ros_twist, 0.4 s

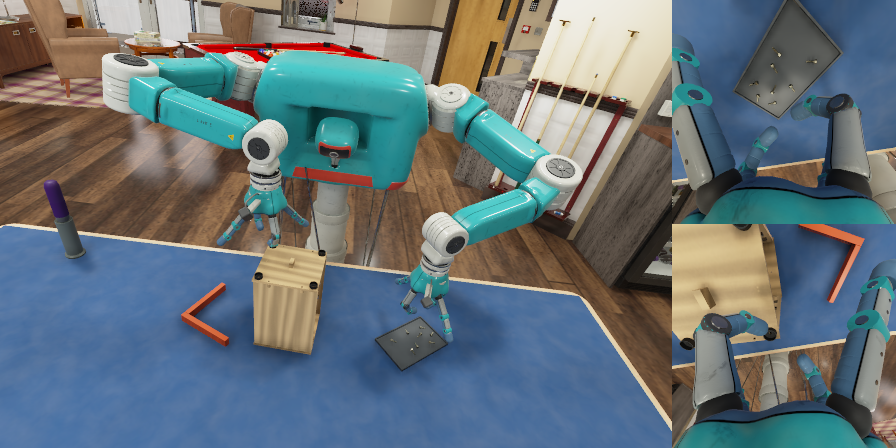R 398 -118 216, 0 0 -100, -82 -57 0, 48, tips 0 -31 114, 95 0 110, 0 31 115, -95 0 110. L 419 246 83, 0 0 -100, 52 -85 0, 24, tips 0 18 111, 96 0 108, 0 -19 111, -92 0 112. Base. Camera 1038 39 695, -83 -1 -55, -9 99 11

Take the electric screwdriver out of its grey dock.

right_twist: {linear: {x: -0.029, y: -0.166, z: 0.016}, angular: {x: -0.01, y: 0.01, z: -1.66}}
right_gripper: {position: 0.063}
right_thumb: {thumb_x: 0.000, thumb_y: -0.005, thumb_z: 0.004}
right_index: {index_x: 0.000, index_y: 0.000, index_z: 0.000}
right_middle: {middle_x: 0.000, middle_y: 0.000, middle_z: 0.000}
right_ring: {ring_x: 0.000, ring_y: 0.000, ring_z: 0.000}
left_twist: {linear: {x: 0.000, y: 0.000, z: 0.000}, angular: {x: 0.00, y: 0.00, z: 0.00}}
left_gripper: {position: 0.024}
left_thumb: {thumb_x: 0.000, thumb_y: 0.000, thumb_z: 0.000}
left_index: {index_x: 0.000, index_y: 0.000, index_z: 0.000}
left_middle: {middle_x: 0.000, middle_y: 0.000, middle_z: 0.000}
left_ring: {ring_x: 0.000, ring_y: 0.000, ring_z: 0.000}
cmd_vel: {linear: {x: 0.000, y: 0.000}, angular: {z: 0.000}}
